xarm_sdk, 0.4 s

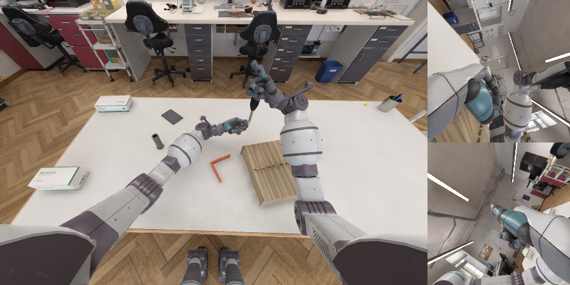R 549 -113 467, -70 66 28, 71 68 18, 0, tips 86 116 98, 31 46 91, 7 37 75. L 605 -153 215, -66 -67 34, -70 72 4, 0, tips 24 -50 133, 28 -65 135, 9 -56 78. Base. Camera 123 1 763, 59 1 -81, 2 -100 0
right.set_servo_cartesian([548.9, -112.9, 467.3, 32.4, -70.6, -77.4])
right.set_gripper_position(0)
right.move_thumb(86.5, 116.1, 97.9)
right.move_index(31.1, 46.3, 90.9)
right.move_middle(6.9, 37.2, 75.1)
left.set_servo_cartesian([605.5, -152.8, 215.0, 7.5, -69.9, 37.1])
left.set_gripper_position(0)
left.move_thumb(24.3, -49.6, 132.8)
left.move_index(28.1, -65.2, 134.9)
left.move_middle(8.9, -55.9, 78.4)
base.move(0.0, 0.0, 0.0)

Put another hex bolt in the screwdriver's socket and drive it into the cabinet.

right.set_servo_cartesian([549.0, -111.8, 468.0, 32.6, -70.6, -77.5])
right.move_thumb(83.0, 118.4, 98.7)
right.move_index(31.4, 46.8, 85.7)
right.move_middle(7.7, 41.0, 72.5)
left.set_servo_cartesian([597.1, -162.7, 223.4, 6.2, -69.1, 37.6])
left.move_thumb(24.9, -53.1, 131.0)
left.move_index(28.5, -63.1, 134.1)
left.move_middle(8.9, -56.0, 78.4)
